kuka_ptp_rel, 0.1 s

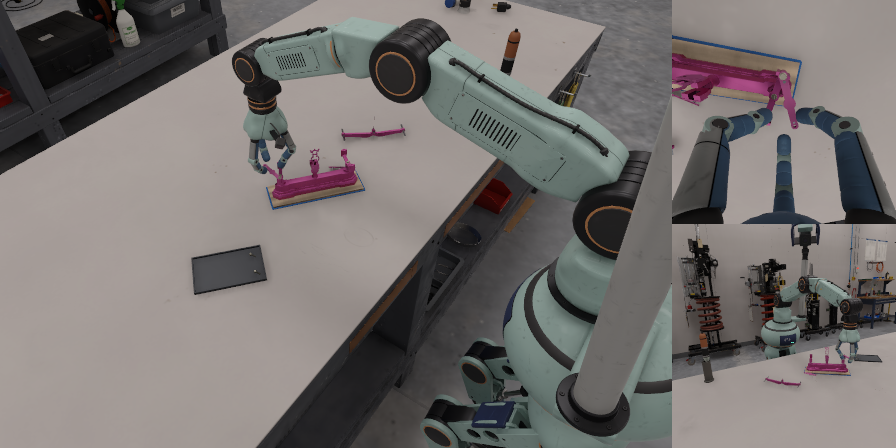R joints -2 59 46 0 66 -32, 661 24 87, 0 0 -100, 83 56 0, 32, tips 0 -24 146, 21 12 147, -20 12 146. Torso joints 253. Base. Camera -14 649 836, 42 -54 -73, -79 -61 -1

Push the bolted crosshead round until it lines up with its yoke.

GRIP(31.1)
